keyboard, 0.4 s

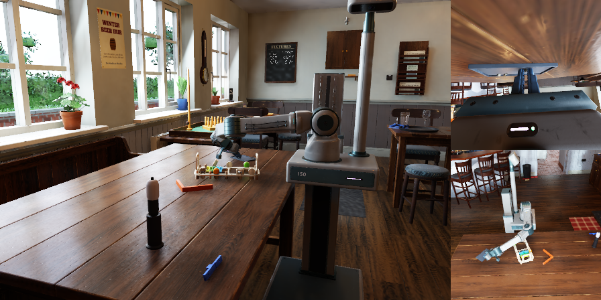R 79 425 1981, 52 61 59, -75 0 66, 6. Base. Camera 444, 0 19 98, 100 0 0

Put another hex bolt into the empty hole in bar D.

> a2 r66 s14 k5 e7 j5 x1
